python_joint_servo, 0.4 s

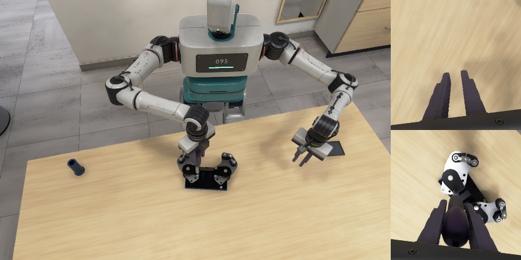R joints 103 28 -89 90 -79 97 23, 480 -111 233, 0 0 -100, -64 77 0, 34. L joints 72 55 -63 99 81 -104 -4, 473 309 149, 0 0 -100, -71 -71 0, 20. Torso joints 325. Base. Camera 926 -127 1114, -54 1 -84, 4 100 -1
right.servo_j([1.792, 0.483, -1.555, 1.566, -1.374, 1.687, 0.399])
right.gripper.move(0.034)
left.servo_j([1.258, 0.953, -1.092, 1.722, 1.420, -1.811, -0.077])
left.gripper.move(0.020)
torso.move(0.325)
base.move(0.000, 0.000, 0.000)

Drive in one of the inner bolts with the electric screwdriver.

right.servo_j([1.789, 0.475, -1.560, 1.558, -1.380, 1.687, 0.399])
right.gripper.move(0.024)
left.servo_j([1.259, 0.952, -1.092, 1.721, 1.419, -1.811, -0.077])
